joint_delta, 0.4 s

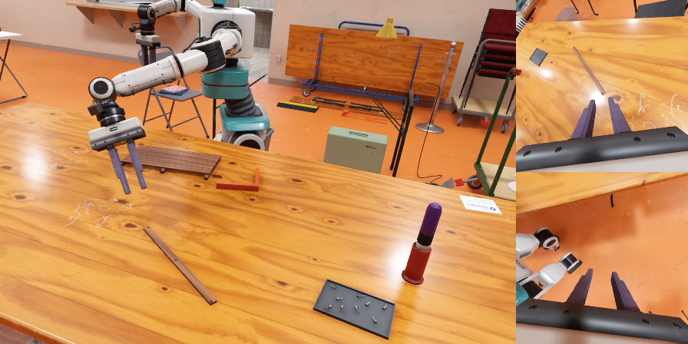R joints 120 58 -118 123 -77 81 20, 375 -249 178, -1 0 -100, 64 -77 0, 44. L joints 87 78 -106 64 -117 85 82, 329 765 96, -30 51 -81, 95 8 -30, 30. Torso joints 335. Base. Camera 189 1635 570, -18 -88 -44, -98 17 7

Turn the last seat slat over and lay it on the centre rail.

L434489492399468418694500 B500500500
